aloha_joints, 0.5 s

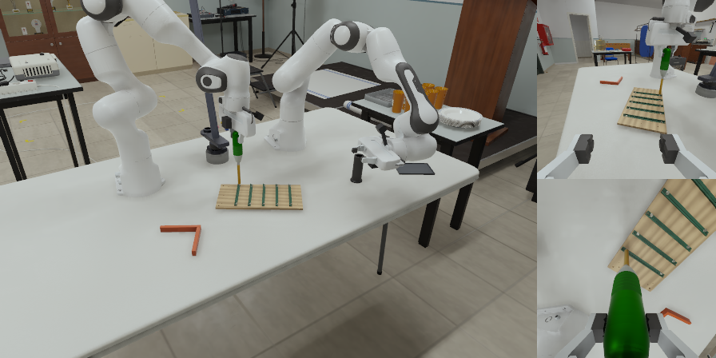R joints 31 -20 25 156 9 45 -42, 278 -50 220, 0 -5 -100, 100 1 0, 36. L joints -28 41 17 105 55 101 35, 577 271 185, -34 -94 0, -94 34 1, 64. Camera 1429 -676 786, -73 48 -49, 55 83 0
[-0.485, 0.721, 0.305, 1.835, 0.968, 1.765, 0.617, 0.79, 0.548, -0.342, 0.439, 2.716, 0.160, 0.792, -0.734, 0.45]

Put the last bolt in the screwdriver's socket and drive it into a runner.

[-0.485, 0.720, 0.305, 1.835, 0.968, 1.765, 0.617, 0.80, 0.546, -0.326, 0.443, 2.723, 0.157, 0.769, -0.729, 0.00]
